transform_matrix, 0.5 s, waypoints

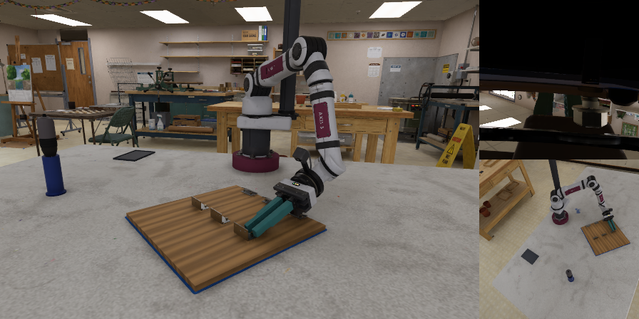R 517 79 29, 72 -59 -35, 64 77 1, 11. Camera 1015 151 295, -95 -20 -26, -21 98 2
matrix: -0.263 0.637 0.725 0.517 0.229 0.771 -0.594 0.079 -0.937 0.010 -0.349 0.029; gripper: 0.011

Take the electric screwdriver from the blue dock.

matrix: -0.242 0.666 0.705 0.517 0.264 0.745 -0.613 0.072 -0.934 0.038 -0.356 0.053; gripper: 0.015
